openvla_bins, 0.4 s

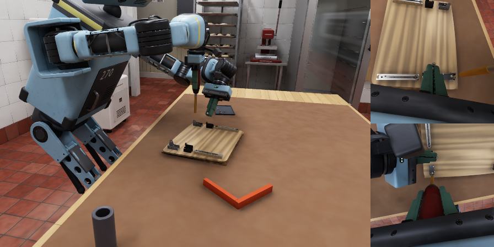R 43 -154 1106, -1 94 35, -23 33 -91, 30. L 98 -43 1119, -35 91 -24, -85 -19 50, 2. Base. Camera 426, 2 -94 -35

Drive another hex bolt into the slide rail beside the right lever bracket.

128 128 128 128 128 128 1 111 113 154 126 74 108 1 128 128 128
